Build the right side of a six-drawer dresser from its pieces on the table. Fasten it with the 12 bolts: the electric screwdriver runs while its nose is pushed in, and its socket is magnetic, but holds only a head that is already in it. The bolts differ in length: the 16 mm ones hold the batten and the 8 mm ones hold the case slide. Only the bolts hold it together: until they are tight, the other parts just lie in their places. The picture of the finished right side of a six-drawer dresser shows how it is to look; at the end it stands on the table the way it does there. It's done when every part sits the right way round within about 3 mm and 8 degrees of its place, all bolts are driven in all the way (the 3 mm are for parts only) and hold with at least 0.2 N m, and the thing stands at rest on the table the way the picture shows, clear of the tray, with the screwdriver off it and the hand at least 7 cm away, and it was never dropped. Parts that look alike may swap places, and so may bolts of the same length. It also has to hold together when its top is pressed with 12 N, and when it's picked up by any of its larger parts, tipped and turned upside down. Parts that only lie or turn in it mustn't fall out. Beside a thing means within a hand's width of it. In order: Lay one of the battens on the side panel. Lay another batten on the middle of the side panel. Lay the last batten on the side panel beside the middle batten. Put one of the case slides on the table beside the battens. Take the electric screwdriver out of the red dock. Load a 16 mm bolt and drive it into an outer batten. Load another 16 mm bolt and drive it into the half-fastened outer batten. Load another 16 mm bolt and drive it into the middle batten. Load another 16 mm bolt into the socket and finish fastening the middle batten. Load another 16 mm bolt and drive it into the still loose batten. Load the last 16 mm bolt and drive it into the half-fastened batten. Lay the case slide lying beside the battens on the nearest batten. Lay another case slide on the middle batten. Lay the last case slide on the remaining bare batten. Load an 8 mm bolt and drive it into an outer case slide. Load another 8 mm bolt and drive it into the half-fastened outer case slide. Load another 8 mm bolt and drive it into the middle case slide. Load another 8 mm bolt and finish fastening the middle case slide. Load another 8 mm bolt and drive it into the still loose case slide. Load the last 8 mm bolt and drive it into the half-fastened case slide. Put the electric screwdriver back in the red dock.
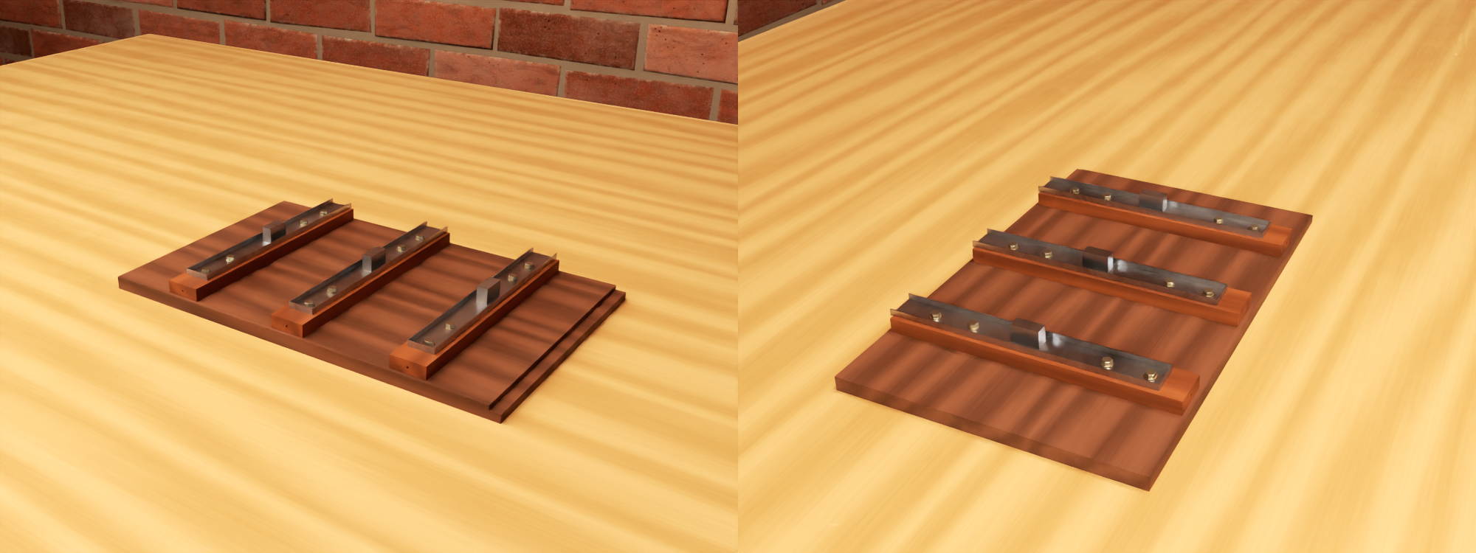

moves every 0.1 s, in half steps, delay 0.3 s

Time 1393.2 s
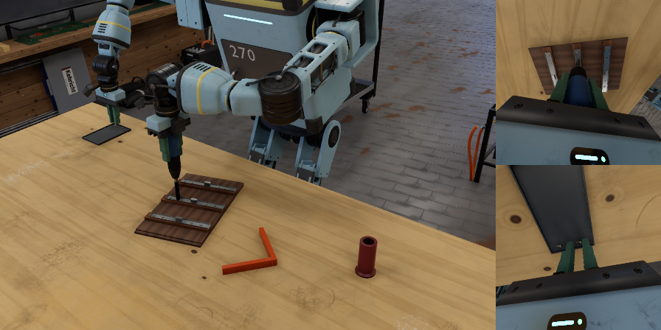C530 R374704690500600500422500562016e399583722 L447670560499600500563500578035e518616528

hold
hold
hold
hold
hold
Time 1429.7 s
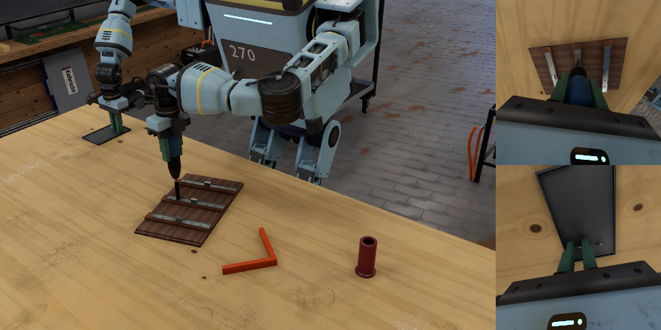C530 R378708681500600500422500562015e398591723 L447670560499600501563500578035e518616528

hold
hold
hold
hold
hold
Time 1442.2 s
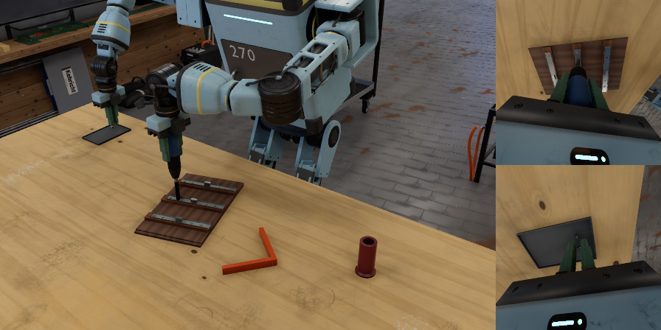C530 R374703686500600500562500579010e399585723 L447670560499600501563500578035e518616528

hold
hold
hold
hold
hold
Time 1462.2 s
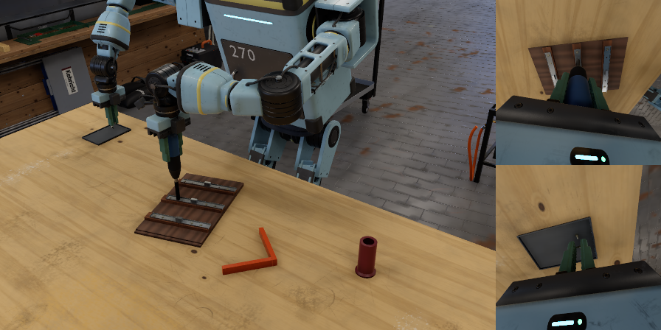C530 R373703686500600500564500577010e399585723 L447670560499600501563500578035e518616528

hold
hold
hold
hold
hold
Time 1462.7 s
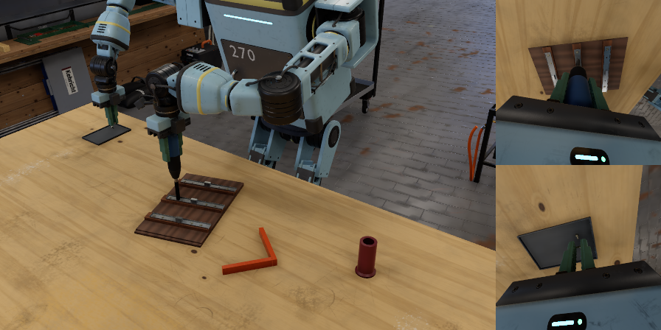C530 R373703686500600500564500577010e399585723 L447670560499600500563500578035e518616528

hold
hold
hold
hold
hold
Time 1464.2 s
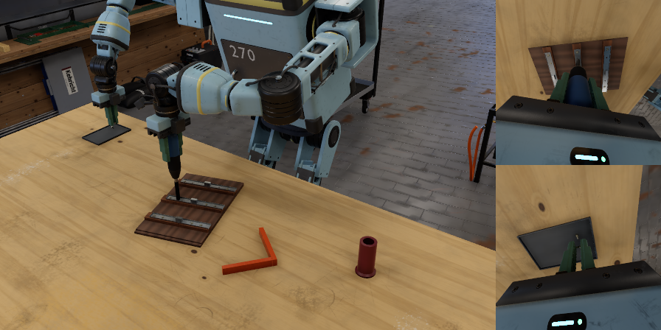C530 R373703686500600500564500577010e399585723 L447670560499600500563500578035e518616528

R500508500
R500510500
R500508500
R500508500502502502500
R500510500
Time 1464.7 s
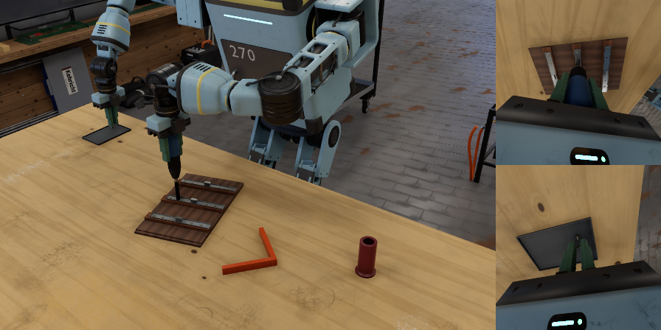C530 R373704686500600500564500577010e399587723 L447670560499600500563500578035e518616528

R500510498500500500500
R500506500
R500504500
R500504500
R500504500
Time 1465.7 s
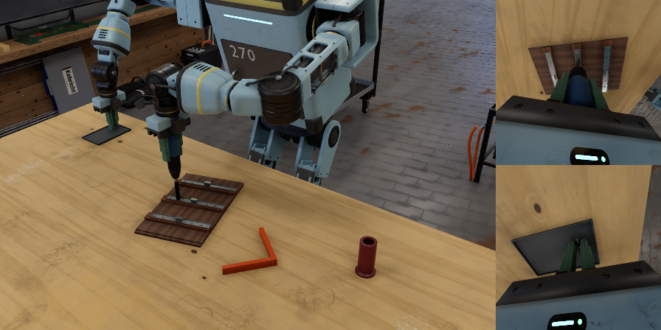C530 R373708686499600500564500576010e399590723 L447670560499600501563500578035e518616528

hold
hold
hold
hold
hold
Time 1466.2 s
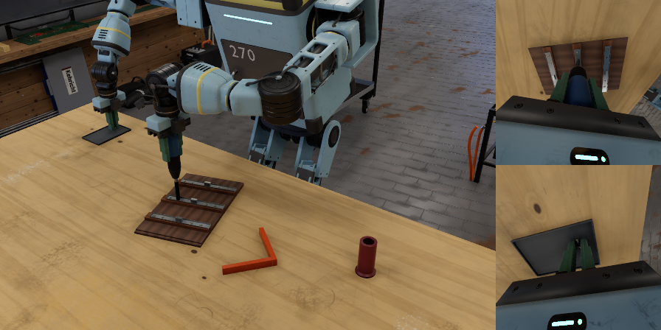C530 R373708686499600500564500576010e399590723 L447670560500600500563500578035e518616528

R500500500500500500508
hold
hold
hold
R500498500
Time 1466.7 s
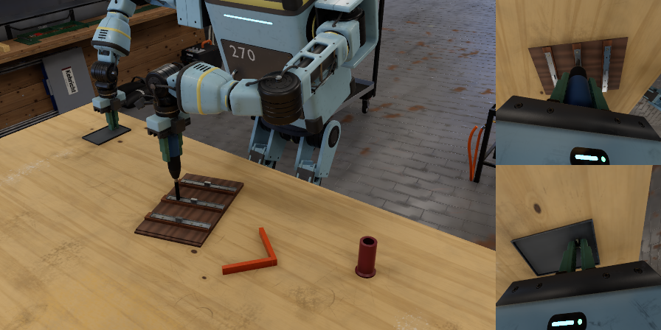C530 R373708686499600500564500576010e399590723 L447670560499600501563500578035e518616528

R500494500
R500486500
R502478500
R502478500
hold
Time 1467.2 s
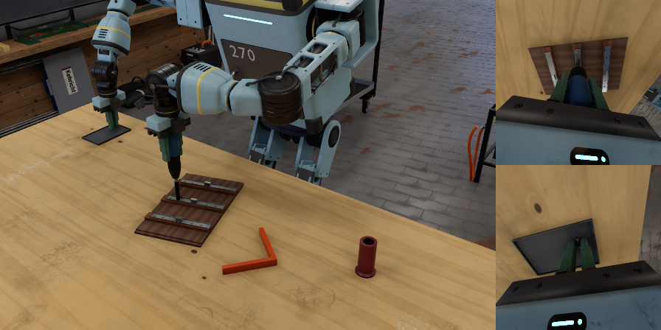C530 R373706686499600500564500577011e399589723 L447670560500600500563500578035e518616528

hold
hold
hold
hold
hold
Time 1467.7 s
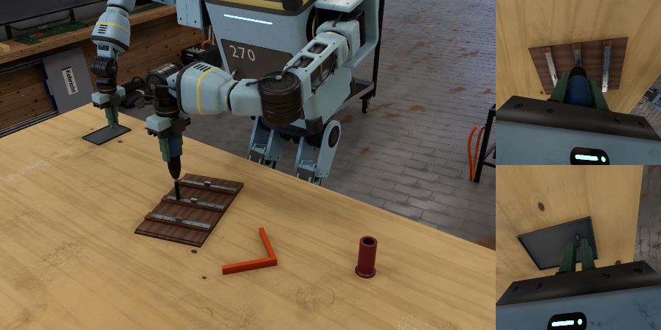C530 R373704686499600500564500577011e399586723 L447670560500600500563500578035e518616528

hold
hold
hold
hold
hold
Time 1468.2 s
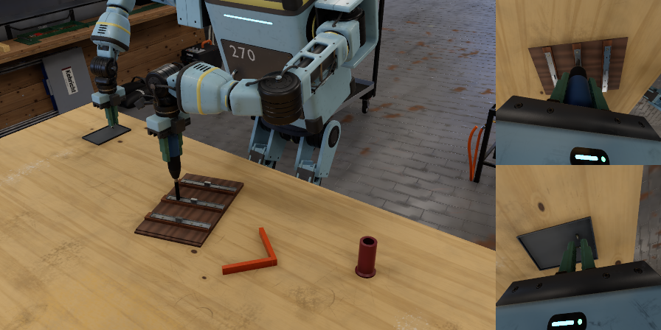C530 R373704686499600500564500576011e399586723 L447670560499600500563500578035e518616528

hold
hold
hold
hold
hold
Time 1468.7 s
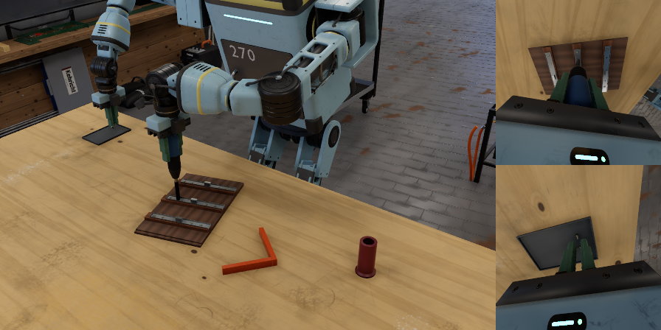C530 R373704686499600500564500576011e399586723 L447670560499600500563500578035e518616528

hold
hold
hold
hold
hold
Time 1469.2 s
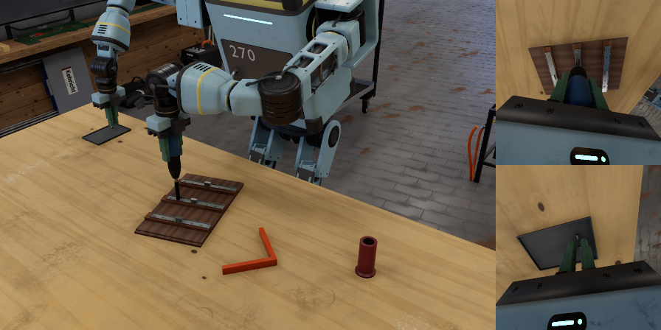C530 R373704686499600500564500576011e399586723 L447670560499600500563500578035e518616528

hold
hold
hold
hold
hold
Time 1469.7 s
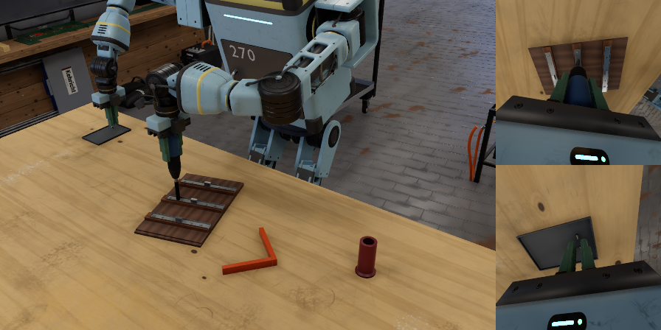C530 R373704686499600500564500576011e399586723 L447670560499600500563500578035e518616528

hold
hold
hold
hold
hold
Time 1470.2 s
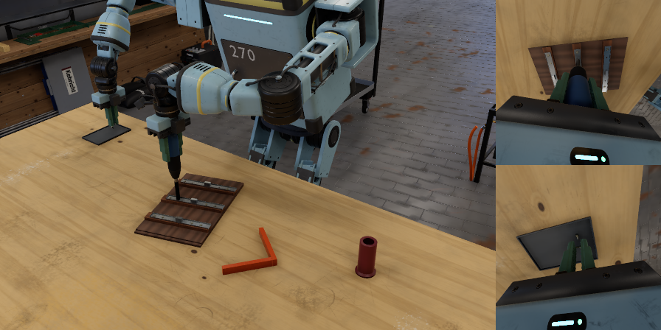C530 R373704686499600500564500576011e399586723 L447670560499600500563500578035e518616528

hold
hold
hold
hold
hold
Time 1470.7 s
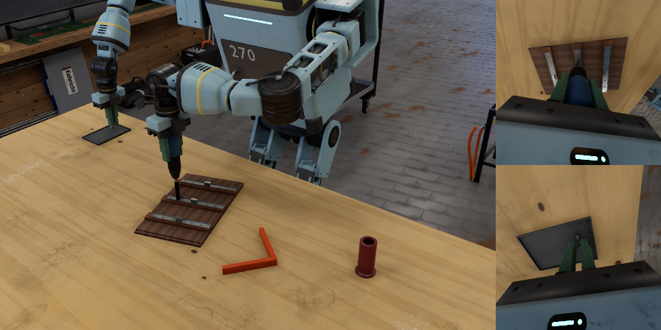C530 R373704686499600500564500576011e399586723 L447670560499600500563500578035e518616528

hold
hold
hold
hold
hold
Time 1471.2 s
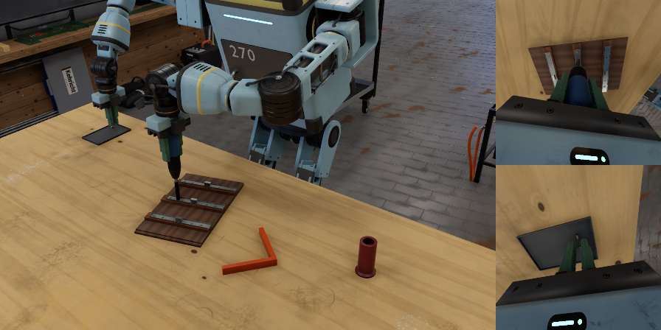C530 R373704686499600500564500576011e399586723 L447670560499600500563500578035e518616528

hold
hold
hold
hold
hold
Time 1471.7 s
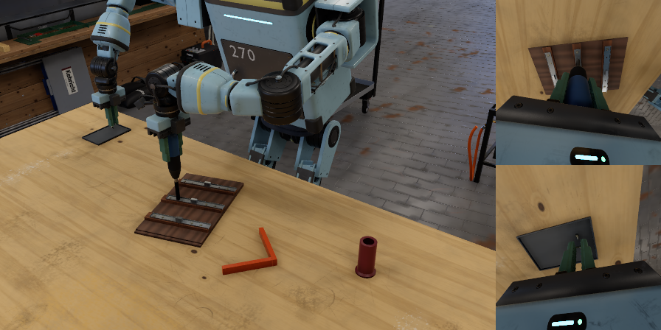C530 R373704686499600500564500576011e399586723 L447670560499600500563500578035e518616528

R500500500500500500504
R500502502
R500506502
R500508502
R500508500
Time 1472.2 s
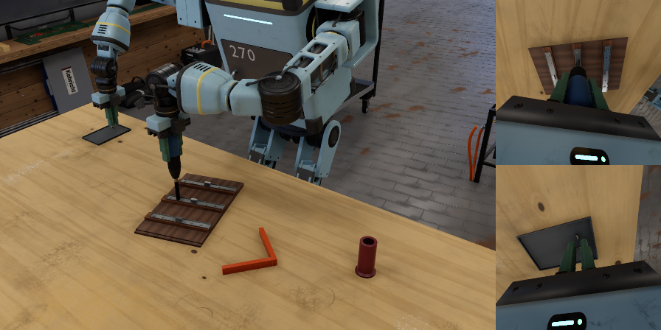C530 R373704686499600500564500577010e399586723 L447670560499600501563500578035e518616528

R500508500
R500506502500502498500
R500506502
R500508500500500500500
R502508500
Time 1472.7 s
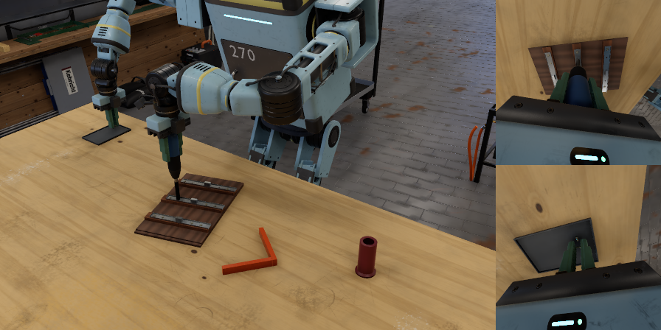C530 R373706686500600500565500576010e399588723 L447670560499600501563500578035e518616528

hold
R500504500
hold
R500504500
R500504500
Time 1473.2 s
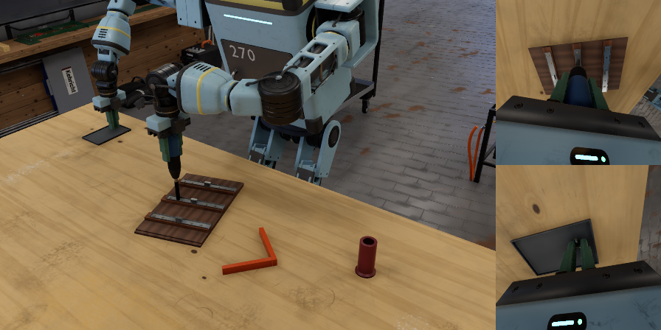C530 R374707686500600500565500576010e399589723 L447670560499600500563500578035e518616528

R500504500
R500500500
hold
hold
hold
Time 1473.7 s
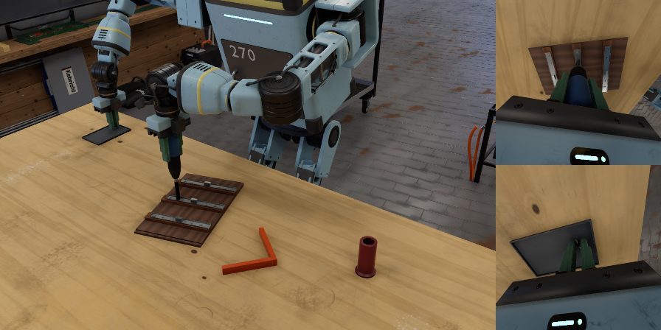C530 R374708686500600500565500576010e399590723 L447670560499600501563500578035e518616528

hold
hold
R500500500500500500490
hold
hold
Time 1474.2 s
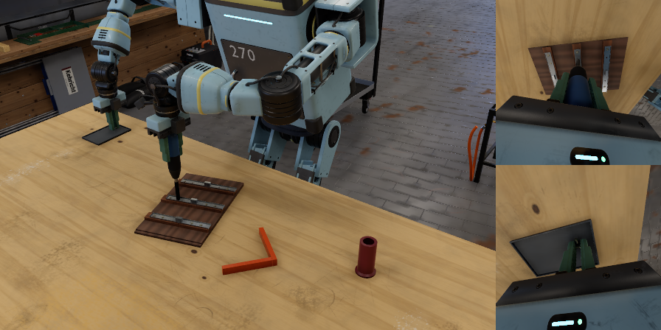C530 R374708686500600500565500576010e399590723 L447670560499600501563500578035e518616528

hold
R500496500
R500492500
R500482500
R500474500
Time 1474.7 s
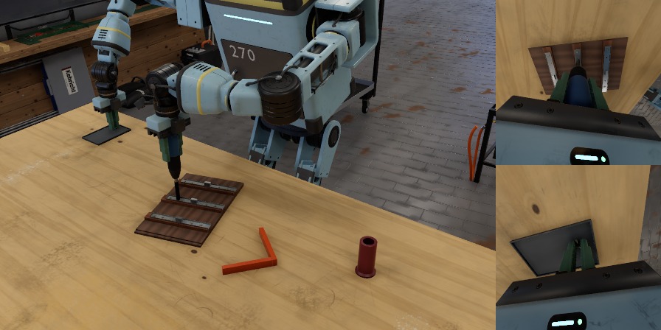C530 R374708686500600500565500576010e399590723 L447670560499600500563500578035e518616528

R500476500
hold
hold
hold
hold
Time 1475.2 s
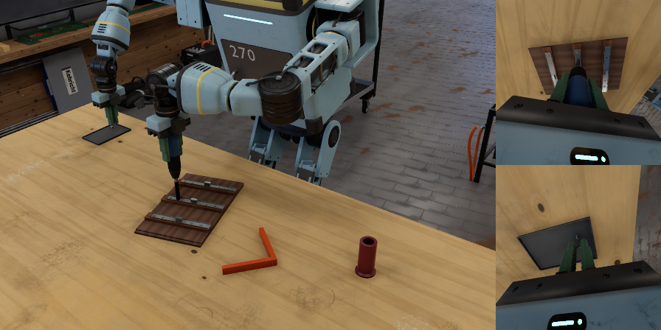C530 R374703686500600500565500576010e399585723 L447670560499600501563500578035e518616528

hold
hold
hold
hold
hold
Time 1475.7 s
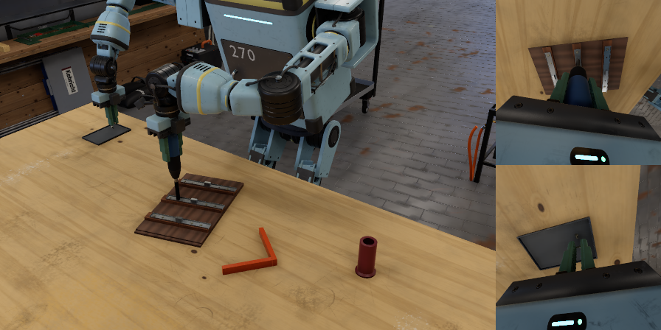C530 R374703686500600500565500576010e399585723 L447670560499600500563500578035e518616528

hold
hold
hold
hold
hold
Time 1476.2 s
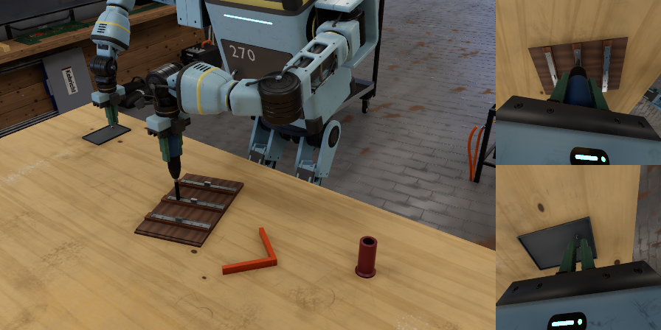C530 R374703686500600500565500576010e399585723 L447670560499600500563500578035e518616528

hold
hold
hold
hold
hold
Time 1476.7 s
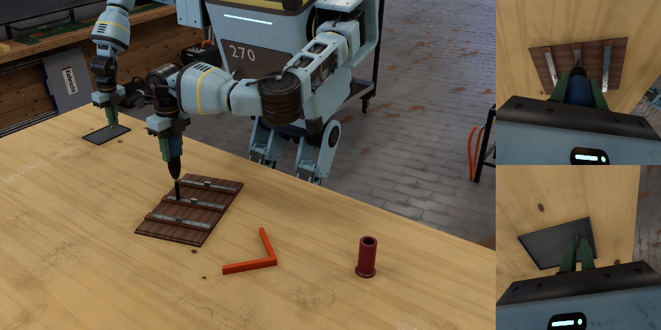C530 R374703686500600500565500576010e399585723 L447670560499600500563500578035e518616528

hold
hold
hold
hold
hold
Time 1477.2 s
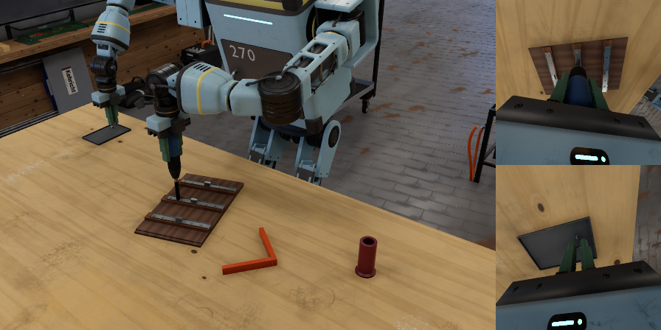C530 R374703686500600500565500576010e399585723 L447670560499600500563500578035e518616528

R500504500
R500508500
R500508500
R500508500
R500510500
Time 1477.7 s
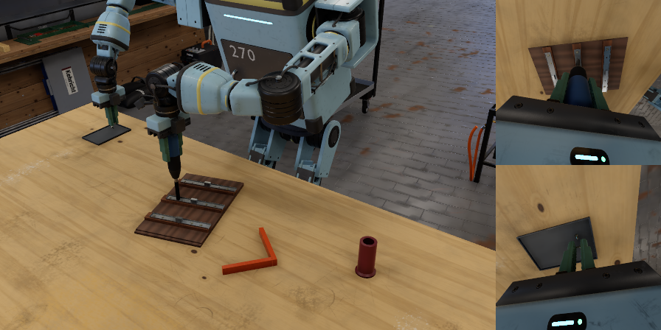C530 R374703686500600500565500576010e399586723 L447670560499600501563500578035e518616528

R500510498
R500508498
R500508500
hold
R500504502
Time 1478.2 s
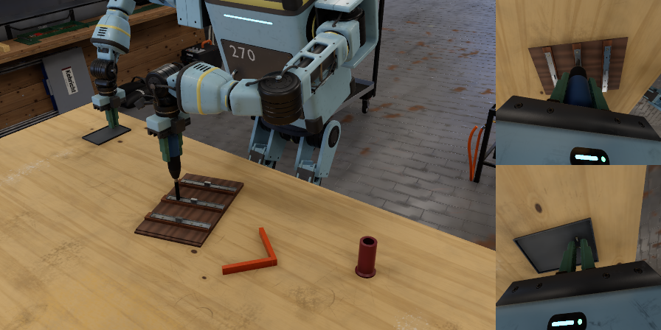C530 R373706686500600500565500576010e399589723 L447670560499600500563500578035e518616528

R500504502
R500504500
R500504500
R500504500
R500504500
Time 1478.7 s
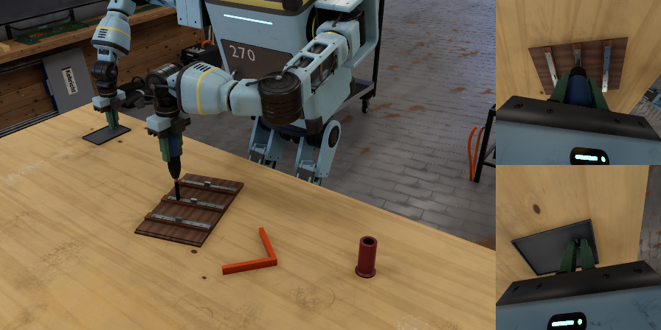C530 R373707686500600500565500576010e399590723 L447670560499600501563500578035e518616528

R500500500
hold
hold
hold
hold
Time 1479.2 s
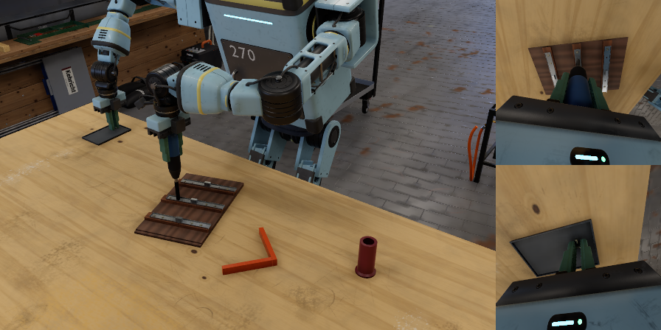C530 R373708686500600500565500576010e399590723 L447670560499600500563500578035e518616528

hold
hold
hold
hold
hold
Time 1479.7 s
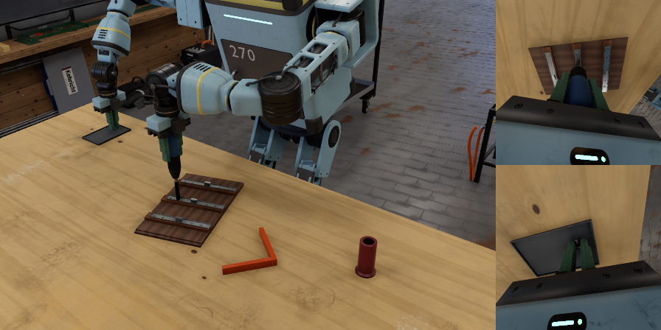C530 R373708686500600500565500576010e399590723 L447670560499600500563500578035e518616528

hold
hold
hold
hold
hold
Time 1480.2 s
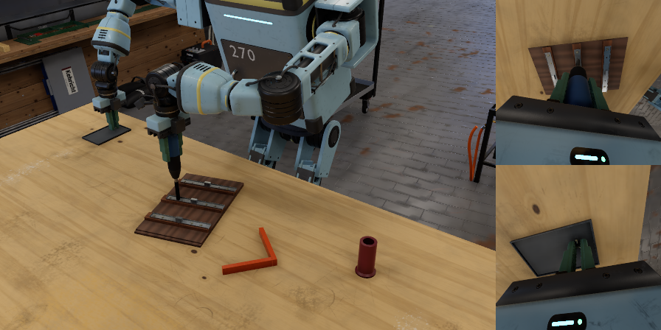C530 R373708686500600500565500576010e399590723 L447670560499600501563500578035e518616528

hold
hold
hold
hold
hold
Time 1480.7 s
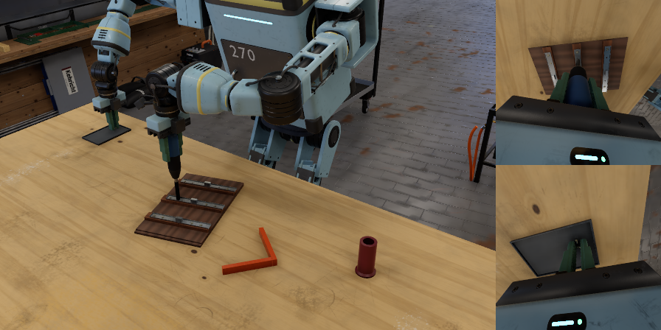C530 R373708686500600500565500576010e399590723 L447670560499600500563500578035e518616528

hold
hold
hold
hold
hold
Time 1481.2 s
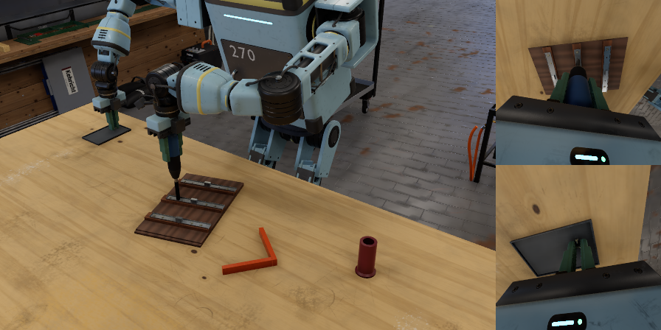C530 R373708686500600500565500576010e399590723 L447670560499600500563500578035e518616528

hold
hold
hold
hold
hold
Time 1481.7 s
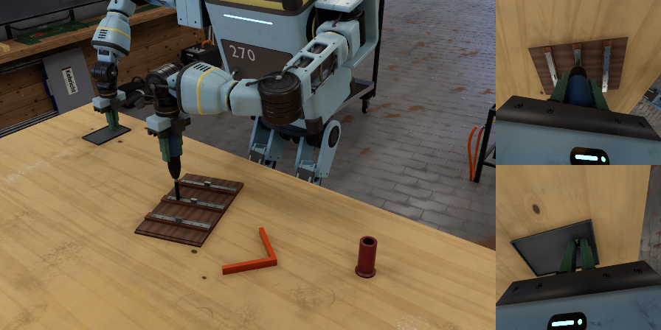C530 R373708686500600500565500576010e399590723 L447670560499600500563500578035e518616528

hold
hold
hold
hold
hold
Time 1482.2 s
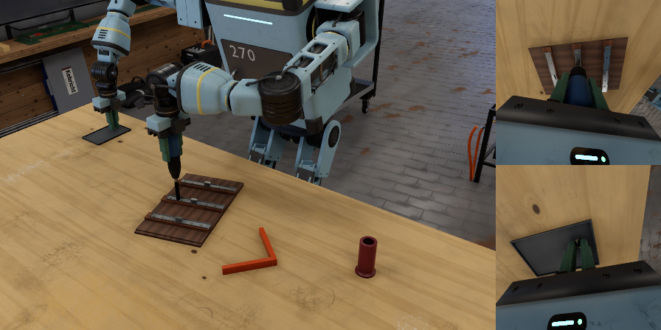C530 R373708686500600500565500576010e399590723 L447670560499600500563500578035e518616528

hold
hold
hold
hold
hold
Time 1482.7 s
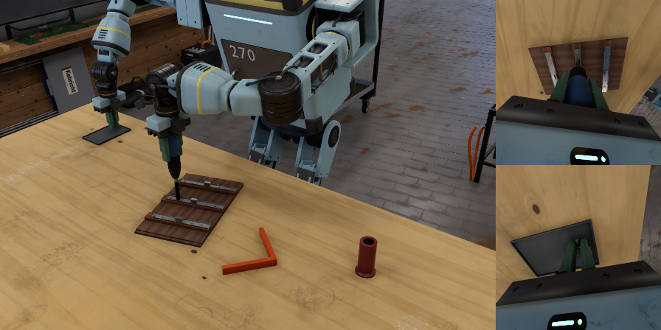C530 R373708686500600500565500576010e399590723 L447670560499600500563500578035e518616528

hold
hold
hold
hold
hold
